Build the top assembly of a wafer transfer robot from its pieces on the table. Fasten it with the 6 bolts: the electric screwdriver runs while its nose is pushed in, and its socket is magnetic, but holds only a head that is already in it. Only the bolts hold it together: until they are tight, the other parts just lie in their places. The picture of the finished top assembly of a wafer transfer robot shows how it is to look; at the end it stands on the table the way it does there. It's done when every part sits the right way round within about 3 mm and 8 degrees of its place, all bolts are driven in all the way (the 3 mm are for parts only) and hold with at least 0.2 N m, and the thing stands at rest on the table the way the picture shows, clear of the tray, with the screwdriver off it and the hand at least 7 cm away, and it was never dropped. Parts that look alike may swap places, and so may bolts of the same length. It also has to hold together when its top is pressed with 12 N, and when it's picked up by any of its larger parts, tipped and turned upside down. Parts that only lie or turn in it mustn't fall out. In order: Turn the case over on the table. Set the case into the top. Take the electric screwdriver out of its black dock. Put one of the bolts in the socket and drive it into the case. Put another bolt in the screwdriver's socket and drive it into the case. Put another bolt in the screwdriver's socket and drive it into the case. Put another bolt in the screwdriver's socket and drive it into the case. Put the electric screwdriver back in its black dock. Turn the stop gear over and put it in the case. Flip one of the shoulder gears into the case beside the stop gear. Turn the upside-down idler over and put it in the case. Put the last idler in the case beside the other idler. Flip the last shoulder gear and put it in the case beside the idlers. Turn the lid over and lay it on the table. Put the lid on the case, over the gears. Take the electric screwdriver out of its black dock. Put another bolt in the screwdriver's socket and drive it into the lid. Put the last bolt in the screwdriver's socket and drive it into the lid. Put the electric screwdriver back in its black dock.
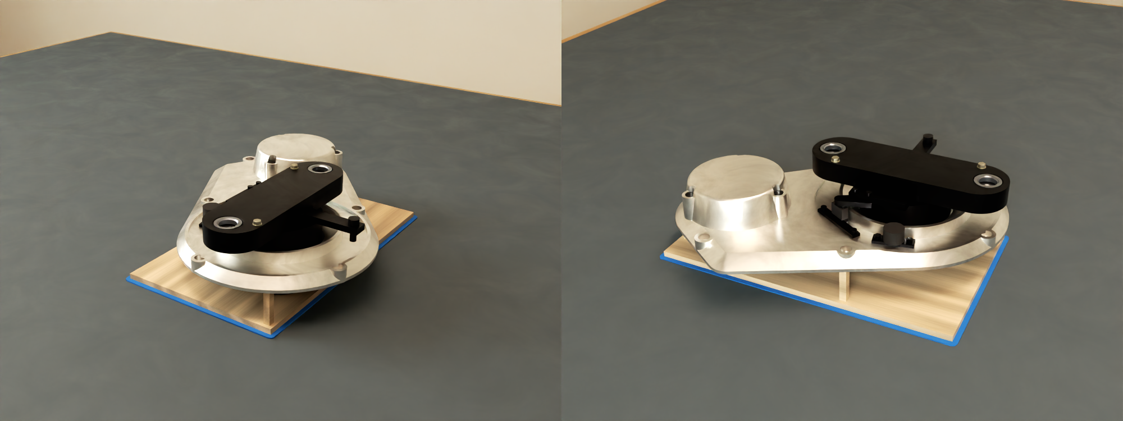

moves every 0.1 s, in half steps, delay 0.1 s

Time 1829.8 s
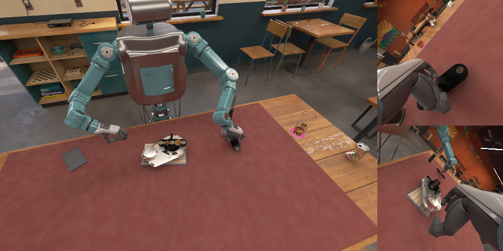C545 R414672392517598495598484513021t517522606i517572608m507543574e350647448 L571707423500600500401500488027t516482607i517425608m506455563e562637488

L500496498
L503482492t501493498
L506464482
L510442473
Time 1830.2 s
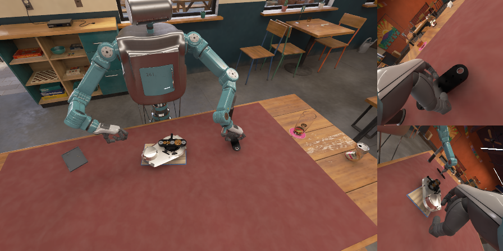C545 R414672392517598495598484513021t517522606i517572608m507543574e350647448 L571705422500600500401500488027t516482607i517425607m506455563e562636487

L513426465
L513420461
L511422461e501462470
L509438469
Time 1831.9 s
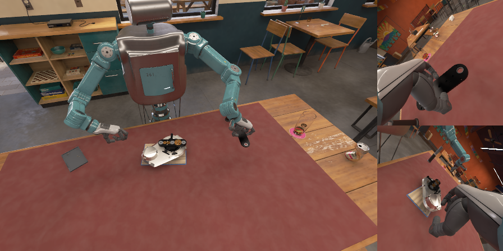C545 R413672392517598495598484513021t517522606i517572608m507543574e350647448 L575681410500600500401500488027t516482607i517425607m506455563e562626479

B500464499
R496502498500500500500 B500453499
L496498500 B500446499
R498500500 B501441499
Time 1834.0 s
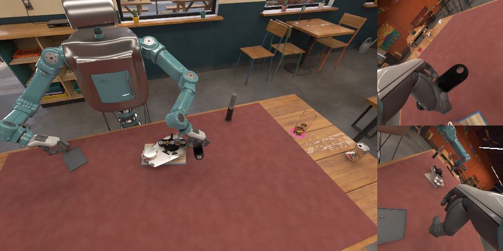C545 R351672374517598494598484512021t517522606i517572608m507543574e288647430 L513681391500600500401500488027t516482607i517425607m506455563e501626460

Li501506498
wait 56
Li501506499
hold
hold
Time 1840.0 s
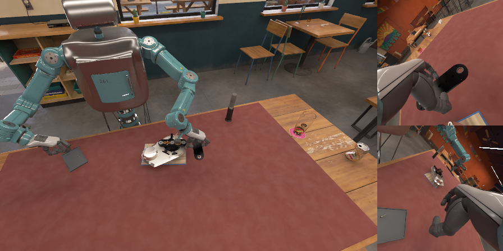C545 R351672374517598494598484512021t517522606i517572608m507543574e288647430 L513681391500600500401500488027t516482607i516425608m506455563e501626460

hold
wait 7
Rt500498504i500504505m499500504
Rt501490513i501514514m499501520 Li501506498
Rt500478517i504526516m498522542
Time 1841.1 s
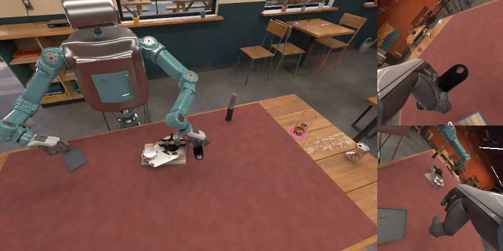C545 R351672374517598494598484512022t517521607i516573609m506543575e288647430 L513681391500600500401500488027t516482607i517425608m506455563e501626460

Rt498472512i506527510m500555545
Rt499476504i505518502m501554530
Rt500486500i504507500m502539510
Rt499494500i502503500m501520500
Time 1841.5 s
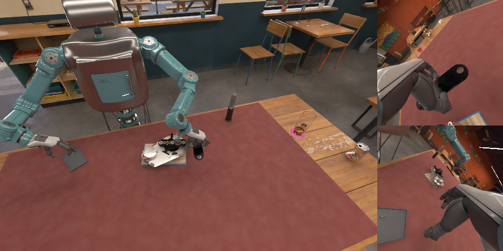C545 R351672374517598494598484512086t516494624i521603625m505587625e288647430 L513681391500600500401500488027t516482607i517424608m506455563e501626460

Rt499498500
hold
hold
hold
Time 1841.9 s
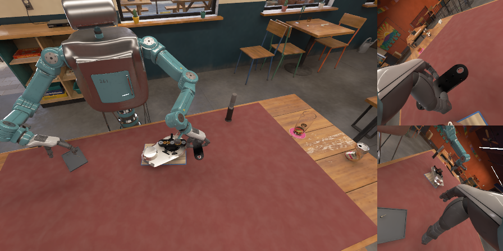C545 R351672374517598494598484512096t515488623i523604625m506606625e288647430 L513681391500600500401500488027t516482607i517424608m506455563e501626460

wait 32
Li500507497
hold
hold
hold
hold
hold
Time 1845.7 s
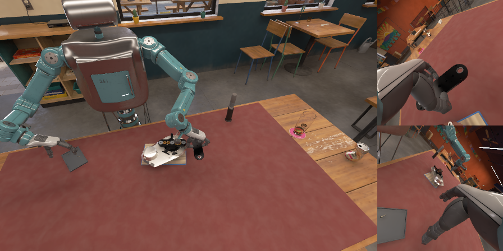C545 R351672374517598494598484512096t515488623i523604625m506606625e288647430 L513681391500600500401500488027t516482607i516425608m506455563e501626460

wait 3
Rt500503501i501499500m500499500
R506496501 L488492499500502502500
R514492501500502498500t500507502i500498501m500497501 L472480498501504506500
R520488504500506498500t500510503i500498501m500495501 L450474496503506514500
R522488504500510496500t500510502i500498500m500494500 L430474494504510522500
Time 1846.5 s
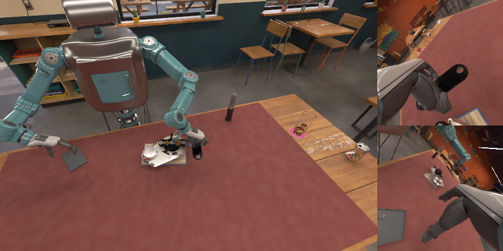C545 R353671374517598494598483512096t515491624i524600626m506605625e289647430 L510679390498600500401498490027t516482607i516425608m506455563e501626460

R524488504501512494500m500496500 L412480493506512527500
R526486504501516492500t500504501i500499500m500497500 L403484490508514529500
R528484504503518492500t500503500 L397490487507514531500e476502476
R530484505503518492500t500502500i500503499 L395492487505514531500i501506498
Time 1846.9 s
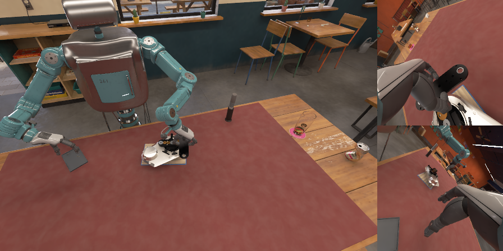C545 R358669375520598493598480503081t515501626i523594628m506600626e289649431 L492675389481598505402481497027t516482607i516425607m506455563e498626456

R532484505501518490500 L397494489505514531500e476494474
R532486507501520490500t500501500i500503499m500499500 L398498491505514531500e478486474
R532486507501520490500i500503499m500498500 L400502494506514529500
R534486507501520490500 L400506496506514529500
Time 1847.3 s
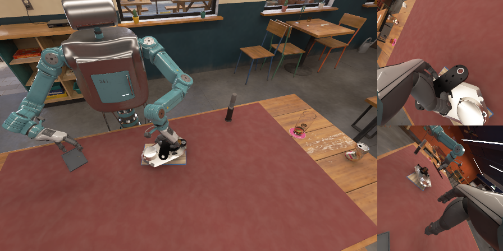C545 R364665376525596491596474489078t516503626i523592628m506599626e291652433 L469674387461591511409460506027t516482607i516425607m506455563e492625451

R534486505501520490500 L400506494505514531500
R536486505501518490500i501503499 L401502490505514531500e460508477
R536488503501518492500i501504499 L401502490505514531500
R536492503501520492500i501504498 L400502492505514531500
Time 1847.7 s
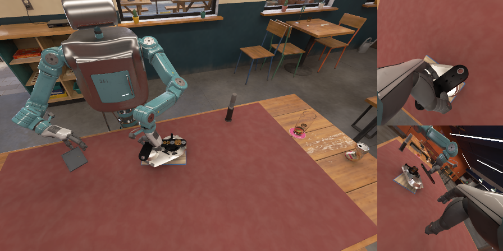C545 R372662377530595488591468475075t516504626i523591628m506597626e294655436 L447674386444580520420441513027t516482607i516425607m506455563e484627446

R538494503501520490500i500504498 L400504494505514531500e452508478
R538496503501518490500t500502500m500499500 L400506494506514529500e454498476
R534498501501518492500i500503498 L398508491506514529500
R530502501503516492500i500504498 L395508489505514531500
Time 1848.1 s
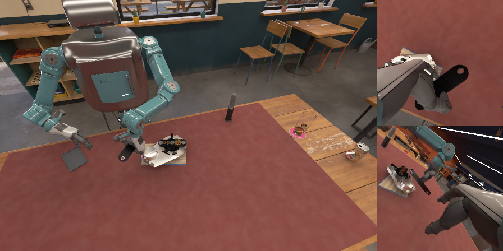C545 R380661377534593484585462462074t516504626i523590628m506597626e299659437 L425675384430565530437424518027t516482607i516425607m506455563e474628441

R524504498501514494500i501503498m500499500 L398510491506514529500
R518508500501512494500i501504498 L410514494504512524500
R514508499500508496500i501504498 L428512496502508520500e449496488
R510508499500506498500t500501500i500504498 L448506498503506516500
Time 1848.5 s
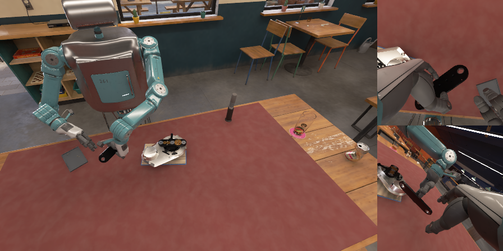C545 R385662377537591481578459453072t516506627i523589628m506596626e304663440 L404676383422549540456413520027t516482607i516425607m506455563e459629436

R506504499500504498500i500504498 L472502498501504510500e481490492
Ri500504498 L488500499
Ri500504498
R500500500i500504498 L502500500
